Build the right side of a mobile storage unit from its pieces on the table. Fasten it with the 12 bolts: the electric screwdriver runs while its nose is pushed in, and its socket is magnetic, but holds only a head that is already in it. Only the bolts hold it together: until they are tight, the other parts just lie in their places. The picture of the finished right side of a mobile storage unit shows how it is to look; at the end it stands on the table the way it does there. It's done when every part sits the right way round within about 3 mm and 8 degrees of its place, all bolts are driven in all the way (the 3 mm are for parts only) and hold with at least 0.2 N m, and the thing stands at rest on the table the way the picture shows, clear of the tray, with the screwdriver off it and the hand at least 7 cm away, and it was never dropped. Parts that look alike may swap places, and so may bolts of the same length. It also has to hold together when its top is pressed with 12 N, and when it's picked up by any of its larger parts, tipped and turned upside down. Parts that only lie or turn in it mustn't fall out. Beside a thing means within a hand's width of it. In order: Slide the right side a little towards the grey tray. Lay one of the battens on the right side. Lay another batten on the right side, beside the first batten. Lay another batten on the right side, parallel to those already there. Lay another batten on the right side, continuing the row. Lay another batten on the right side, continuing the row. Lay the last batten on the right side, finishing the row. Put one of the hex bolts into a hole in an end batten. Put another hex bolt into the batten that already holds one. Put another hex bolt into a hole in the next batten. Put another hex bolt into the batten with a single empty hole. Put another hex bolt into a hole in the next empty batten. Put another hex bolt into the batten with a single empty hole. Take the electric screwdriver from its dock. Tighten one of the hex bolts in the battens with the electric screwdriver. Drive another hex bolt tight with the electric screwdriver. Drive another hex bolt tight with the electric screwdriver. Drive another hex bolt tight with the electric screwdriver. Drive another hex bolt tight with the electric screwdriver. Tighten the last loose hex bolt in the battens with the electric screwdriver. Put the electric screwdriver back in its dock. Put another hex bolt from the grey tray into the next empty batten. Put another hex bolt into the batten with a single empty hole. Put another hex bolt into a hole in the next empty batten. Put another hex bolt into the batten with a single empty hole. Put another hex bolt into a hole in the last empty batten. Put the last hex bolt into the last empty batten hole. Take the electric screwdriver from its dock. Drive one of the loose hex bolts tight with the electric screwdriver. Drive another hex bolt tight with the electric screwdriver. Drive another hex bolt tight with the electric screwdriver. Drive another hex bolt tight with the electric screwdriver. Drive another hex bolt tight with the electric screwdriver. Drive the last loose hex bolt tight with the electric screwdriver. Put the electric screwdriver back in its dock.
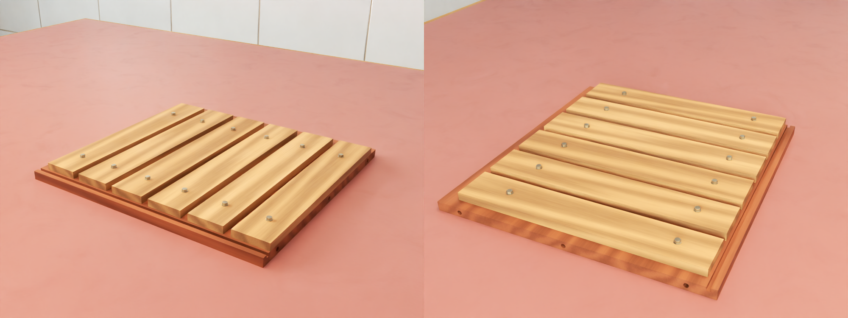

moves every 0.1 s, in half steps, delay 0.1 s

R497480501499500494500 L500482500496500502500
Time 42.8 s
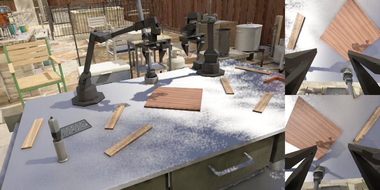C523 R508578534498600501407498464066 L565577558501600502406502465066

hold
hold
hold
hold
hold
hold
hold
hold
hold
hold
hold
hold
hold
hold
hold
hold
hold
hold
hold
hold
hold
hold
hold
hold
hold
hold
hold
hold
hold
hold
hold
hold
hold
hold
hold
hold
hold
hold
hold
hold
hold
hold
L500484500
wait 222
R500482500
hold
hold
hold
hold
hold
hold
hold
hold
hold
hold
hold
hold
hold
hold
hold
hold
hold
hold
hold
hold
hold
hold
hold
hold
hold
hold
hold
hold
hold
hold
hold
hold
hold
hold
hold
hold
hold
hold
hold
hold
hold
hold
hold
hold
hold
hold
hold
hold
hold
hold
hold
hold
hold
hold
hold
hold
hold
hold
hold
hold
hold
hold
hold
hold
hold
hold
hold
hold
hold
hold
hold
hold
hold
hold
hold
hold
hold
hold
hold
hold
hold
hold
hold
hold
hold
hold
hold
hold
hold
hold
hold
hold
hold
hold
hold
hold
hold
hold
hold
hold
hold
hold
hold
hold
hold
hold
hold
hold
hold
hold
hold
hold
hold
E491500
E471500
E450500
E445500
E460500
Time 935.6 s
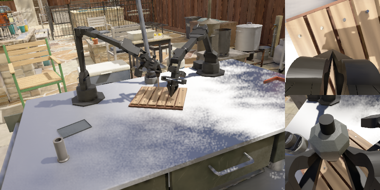C523 R518603574561569540551505414031 L531632538485597481420499561000

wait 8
R504486499
hold
R506486500
R511484500499500496500
hold
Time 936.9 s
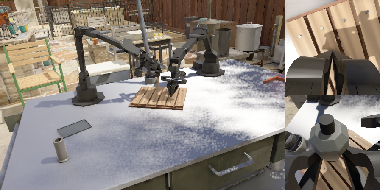C523 R518603574561569540550505414031 L531632538485597481420499561000

R511484500
R511482500
hold
R506482500
R503482499
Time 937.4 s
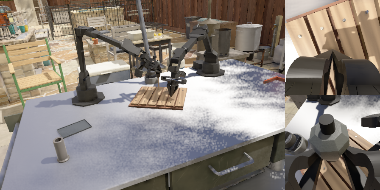C523 R518604574561569540551505414031 L531632538485597481420499561000

hold
R500482500
hold
R500484500
R503484499
R507484498499500496500
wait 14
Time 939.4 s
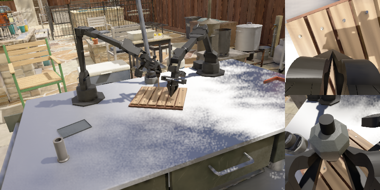C523 R518604574561569540551505414031 L531632538485597481420499561000

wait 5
R507486498
R507490498499500497500
R504494499
R503500499498500499500
R501504498
R500506500497500501500
R498508499
R496510499
R496510499499500502500
R496512499
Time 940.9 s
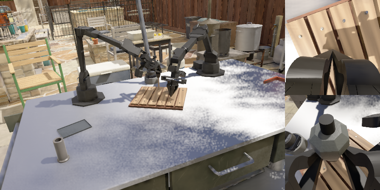C523 R518604575561569539551505414031 L531632538485597481420499561000

hold
hold
R494510498
hold
R494512498
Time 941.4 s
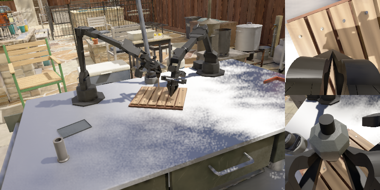C523 R518604575561569539551505414031 L531632538484597481420499561000

hold
R494512498
R494512498
hold
R494512498
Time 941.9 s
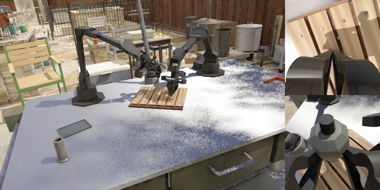C523 R518604575561569539551504414031 L531632538484597481420499561000

hold
R494514498
hold
hold
hold
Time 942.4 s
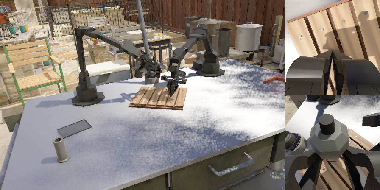C523 R518605575561569539551504414031 L531632538484597481420499561000

R494514498
hold
hold
R496514499
R494514498
